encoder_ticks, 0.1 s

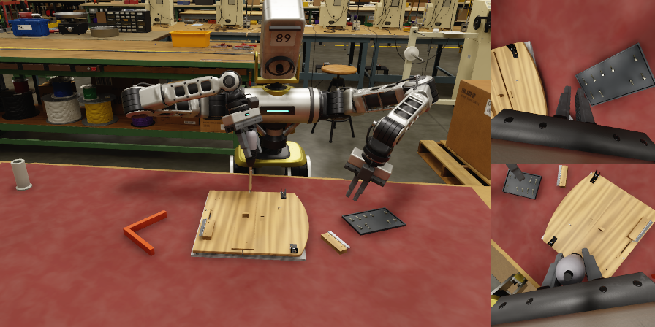R joints 108 48 -76 131 -79 83 -139, 345 -92 174, 30 30 -91, 71 -70 0, 33. L joints 118 42 -120 90 -50 79 11, 451 182 90, -18 -26 -95, 41 85 -32, 10. Torso joints 230. Base. Camera 1408 -137 628, -91 2 -42, 2 100 0
3277,2600,1184,3534,1151,2996,464,33,3394,2527,686,3068,1477,2951,2173,10,230,0,0,2048

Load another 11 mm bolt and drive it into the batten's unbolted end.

3276,2600,1184,3535,1150,2994,465,23,3458,2551,622,3165,1395,2906,2474,10,231,0,0,2048
